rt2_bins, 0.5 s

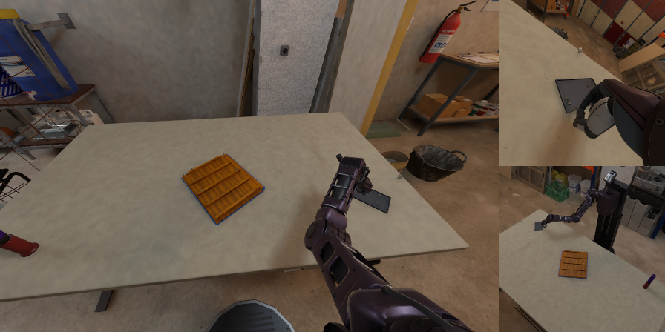R 516 -473 60, 14 1 -99, -6 -100 -1, 0, tips 16 34 90, 16 45 91, 6 37 55, -8 35 50, -18 35 45. Base. Head -5 45. Camera 132 -10 632, 70 -6 -71, -9 -100 0

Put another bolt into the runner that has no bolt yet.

0 146 182 132 132 156 196 254 128 128 128 128 128 128 128 128 128 128 128 128 128 128 128 128 128 128 128 128
